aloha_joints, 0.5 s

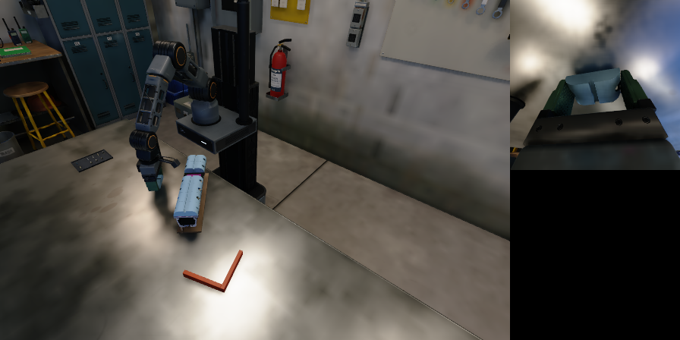R joints -25 41 97 1 42 68, 499 206 793, 0 1 -100, 69 73 1, 76. Torso joints 430. Base. Camera 835 1017 1476, -60 -51 -62, -66 75 2
[-0.435, 0.712, 1.697, 0.014, 0.734, 1.187, 0.81, 0.430, 0.000, 0.000, 0.000]

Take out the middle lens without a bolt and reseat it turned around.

[-0.508, 0.585, 1.686, 0.011, 0.879, 0.938, 0.64, 0.430, 0.000, 0.000, 0.000]
